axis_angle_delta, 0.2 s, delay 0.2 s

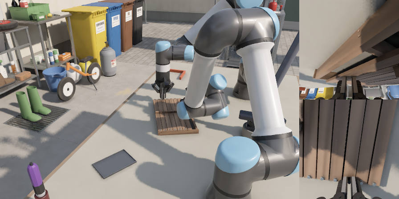R 488 -143 815, -1 0 -100, 84 54 -1, 5. L 360 -106 811, 64 -37 -68, 50 87 0, 8. Camera 72 1046 1454, 34 -82 -47, -93 -38 -2

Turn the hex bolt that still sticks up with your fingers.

right position: 0.0 0.0 -0.2; rotation: -0.37 -0.93 -0.03 0.1; gripper: 0.0
left position: 0.0 0.0 -1.6; rotation: 0.59 0.80 -0.11 1.7; gripper: 0.8
